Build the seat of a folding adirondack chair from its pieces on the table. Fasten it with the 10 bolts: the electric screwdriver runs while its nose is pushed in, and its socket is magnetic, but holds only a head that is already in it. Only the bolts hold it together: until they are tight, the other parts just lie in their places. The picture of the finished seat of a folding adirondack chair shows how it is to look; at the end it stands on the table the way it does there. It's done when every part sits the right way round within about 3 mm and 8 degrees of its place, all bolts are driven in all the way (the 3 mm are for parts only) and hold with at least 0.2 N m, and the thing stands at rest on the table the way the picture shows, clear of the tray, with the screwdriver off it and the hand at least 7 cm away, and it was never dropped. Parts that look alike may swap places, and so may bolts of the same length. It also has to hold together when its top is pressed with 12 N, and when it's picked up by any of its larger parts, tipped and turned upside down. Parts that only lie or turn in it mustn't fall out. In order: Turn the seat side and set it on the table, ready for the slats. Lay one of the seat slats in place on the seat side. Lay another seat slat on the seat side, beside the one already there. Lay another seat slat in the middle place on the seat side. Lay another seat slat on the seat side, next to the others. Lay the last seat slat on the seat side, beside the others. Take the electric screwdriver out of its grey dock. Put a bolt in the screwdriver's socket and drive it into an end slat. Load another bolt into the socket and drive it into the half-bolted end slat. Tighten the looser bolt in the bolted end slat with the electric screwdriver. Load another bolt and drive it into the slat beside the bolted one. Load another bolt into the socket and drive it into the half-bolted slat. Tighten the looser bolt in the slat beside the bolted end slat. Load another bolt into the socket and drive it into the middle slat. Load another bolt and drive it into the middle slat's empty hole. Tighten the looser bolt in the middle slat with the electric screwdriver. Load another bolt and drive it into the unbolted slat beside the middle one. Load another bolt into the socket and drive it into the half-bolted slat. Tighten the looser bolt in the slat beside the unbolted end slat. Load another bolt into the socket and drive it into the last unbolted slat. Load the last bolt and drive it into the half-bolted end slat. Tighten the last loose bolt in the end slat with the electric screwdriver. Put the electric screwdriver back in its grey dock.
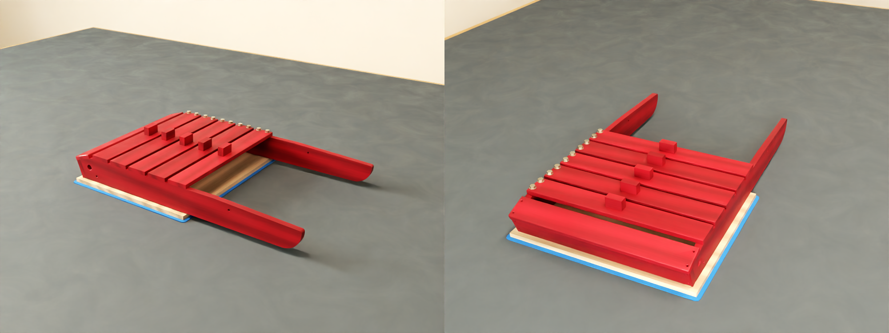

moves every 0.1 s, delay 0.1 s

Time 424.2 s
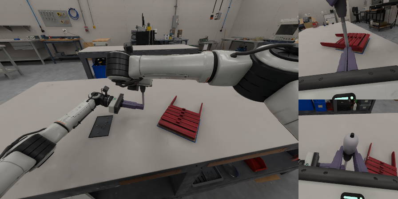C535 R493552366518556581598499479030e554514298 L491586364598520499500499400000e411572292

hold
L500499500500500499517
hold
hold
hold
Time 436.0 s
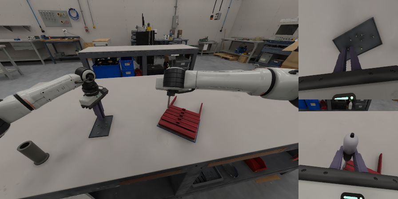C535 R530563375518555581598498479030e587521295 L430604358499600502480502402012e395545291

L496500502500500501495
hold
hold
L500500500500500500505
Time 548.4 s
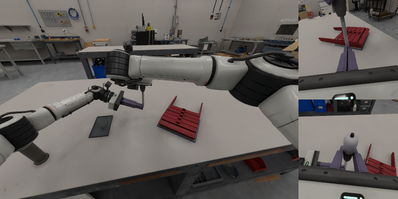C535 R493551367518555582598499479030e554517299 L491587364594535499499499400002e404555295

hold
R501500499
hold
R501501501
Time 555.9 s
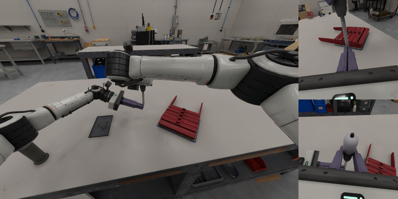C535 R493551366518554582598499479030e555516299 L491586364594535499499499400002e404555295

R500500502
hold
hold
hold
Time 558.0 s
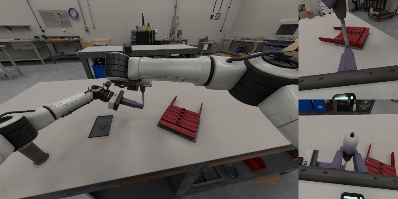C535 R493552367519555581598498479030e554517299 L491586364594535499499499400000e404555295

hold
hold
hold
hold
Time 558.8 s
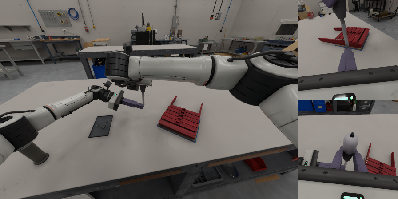C535 R493552367519555582598498479030e554517299 L491586364594535499499499400000e404555295

hold
hold
hold
hold
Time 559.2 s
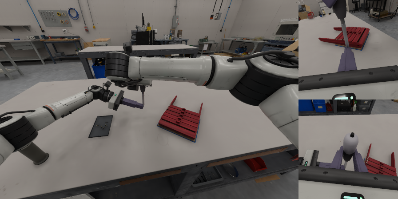C535 R493552367518555582598498479030e554517299 L491586364594535499499499400000e404555295

hold
hold
hold
hold
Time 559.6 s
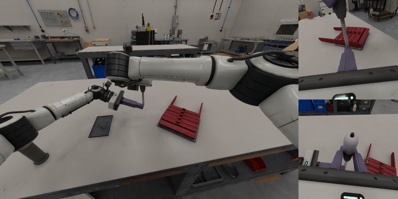C535 R493552367518555582598498479030e554517299 L491586364594535499499499400000e404555295

hold
hold
hold
hold
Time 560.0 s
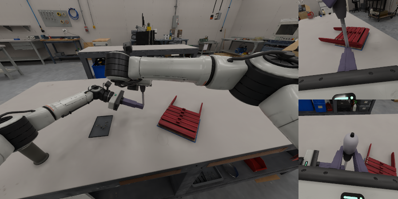C535 R493552367519555582598498479030e554517299 L491586364594535499499499400000e404555295

hold
hold
hold
hold
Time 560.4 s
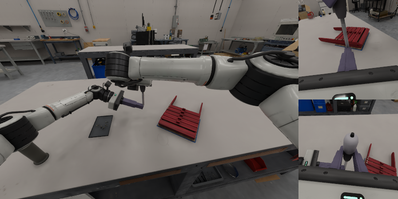C535 R493552367518555582598499479030e554517299 L491586364594535499499499400000e404555295

hold
hold
hold
hold
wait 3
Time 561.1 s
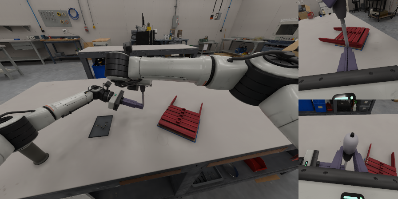C535 R493552367518555582598498479030e554517299 L491586364594535499499499400000e404555295

hold
hold
hold
hold
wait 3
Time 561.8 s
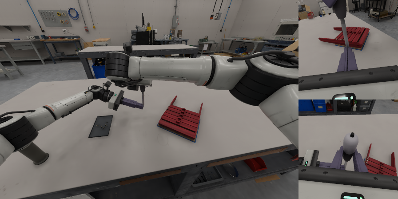C535 R493552367518555582598498479030e554517299 L491586364594535499499499400000e404555295

hold
hold
hold
hold
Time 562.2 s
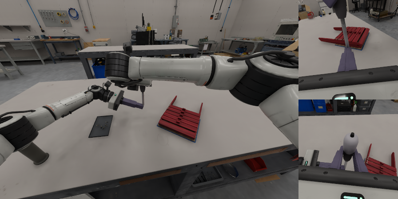C535 R493552367518555582598498479030e554517299 L491586364594535499499499400000e404555295

hold
hold
hold
R500500500
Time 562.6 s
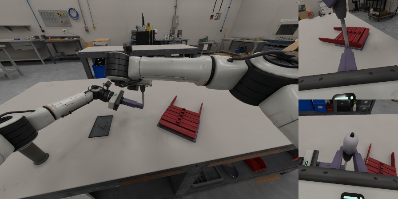C535 R493552367518555582598499479030e554517299 L491586364594535499499499400000e404555295

hold
hold
hold
hold
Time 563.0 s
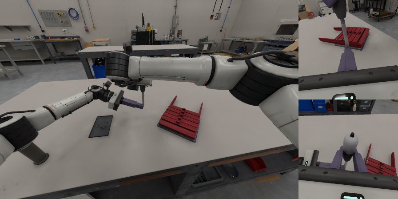C535 R493552367518555582598498479030e554517299 L491586364594535499499499400000e404555295

hold
hold
hold
hold
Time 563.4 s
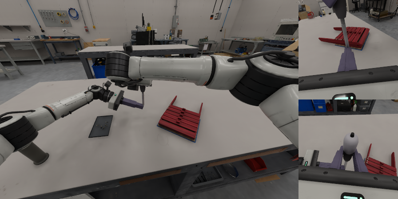C535 R493552367518555582598499479030e554517299 L491586364594535499499499400000e404555295

hold
hold
hold
hold
hold
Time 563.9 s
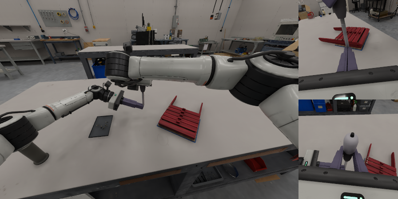C535 R493552367518555582598498479030e554517299 L491586364594535499499499400000e404555295

hold
hold
hold
hold
hold
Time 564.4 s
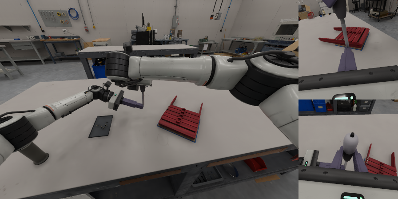C535 R493552367518555582598499479030e555517299 L491586364594535499499499400000e404555295

hold
hold
hold
hold
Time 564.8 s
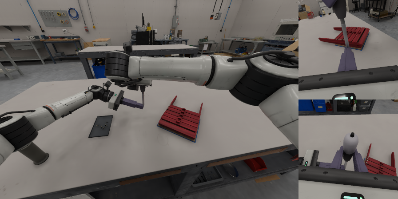C535 R493552367518555582598498479030e554517299 L491586364594535499499499400000e404555295

hold
hold
hold
hold
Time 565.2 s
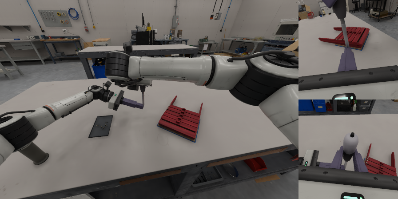C535 R493552367518555582598498479030e554517299 L491586364594535499499499400000e404555295

hold
hold
hold
hold
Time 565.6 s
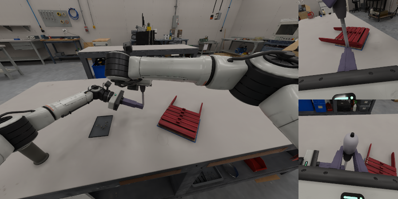C535 R493552367518555582598498479030e554517299 L491586364594535499499499400000e404555295

hold
hold
hold
hold
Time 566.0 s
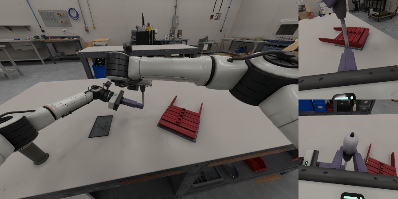C535 R493552367518555582598498479030e554517299 L491586364594535499499499400000e404555295

hold
hold
hold
hold
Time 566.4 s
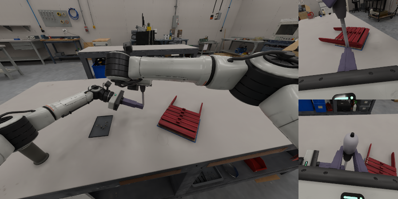C535 R493552367518555582598499479030e554517299 L491586364594535499499499400000e404555295

hold
hold
hold
hold
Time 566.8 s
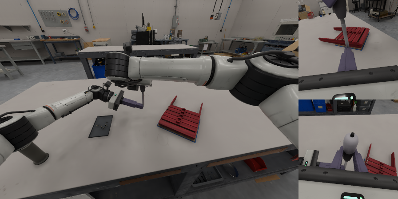C535 R493552367518555582598498479030e554517299 L491586364594535499499499400000e404555295

hold
hold
hold
hold
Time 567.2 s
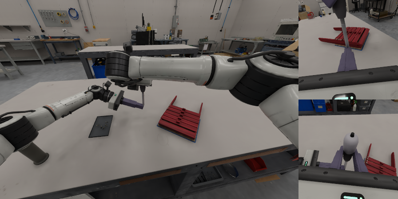C535 R493552367518555582598498479030e554517299 L491586364594534499499499400000e404555295

hold
hold
hold
hold
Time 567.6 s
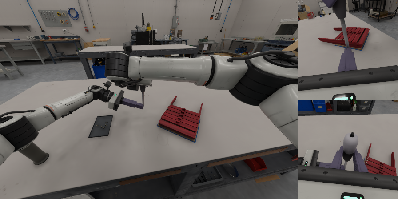C535 R493552367518555582598498479030e554517299 L491586364594535499499499400000e404555295

hold
hold
hold
hold
